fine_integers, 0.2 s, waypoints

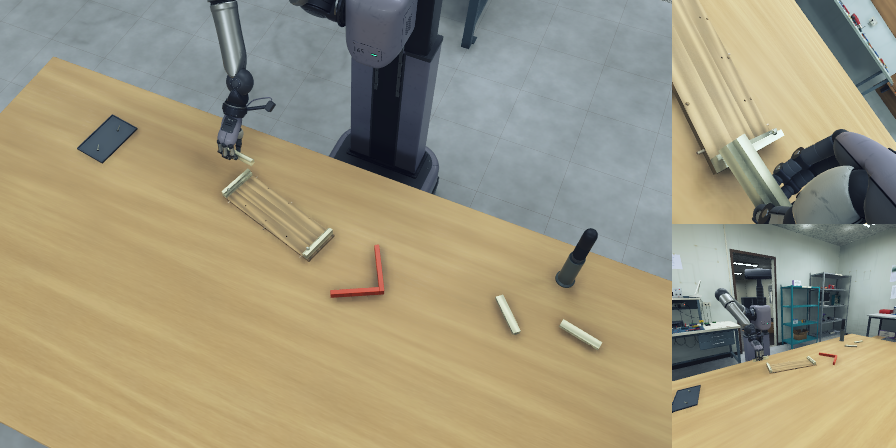R 485 -222 63, 0 0 -100, 100 3 0, 11, tips 12 24 105, 18 48 105, 3 47 105, -11 44 102. Base. Camera 1409 532 1552, -48 -23 -85, -43 90 -1
48460,-22207,6260,-21891,-22521,-16,1072,1227,2431,10467,1777,4815,10504,328,4711,10537,-1055,4398,10243,0,0,0

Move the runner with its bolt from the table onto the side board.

50198,-18658,6890,-19302,-24762,-22,0,1083,3655,10060,1772,4197,10343,335,4587,10495,-1060,4162,10105,-15,-10,0
